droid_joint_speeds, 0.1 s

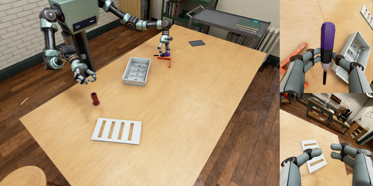R joints 27 29 105 15 -64 74, 701 -400 305, 92 -14 -36, 6 -87 49, 20, tips 0 -19 129, 12 18 131, -12 18 131. L joints 51 20 52 48 -91 64, 699 305 130, 30 -52 -80, -38 -84 40, 24, tips 0 21 145, 12 -20 146, -12 -21 146. Torso joints 652. Base. Camera 1311 -708 877, -45 52 -72, 76 65 -1

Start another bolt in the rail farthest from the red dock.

[0.00, 0.00, 0.00, 0.00, 0.00, 0.00, 0.85, 0.000, 0.000, 0.000, 0.000, 0.000, 0.000, 0.000, 0.000, 0.000, -0.21, 0.05, 0.38, 0.50, 0.05, -0.33, 0.93, 0.000, 0.000, 0.000, 0.000, 0.000, 0.000, 0.000, 0.000, 0.000, 0.000, 0.000, 0.000, 0.00]
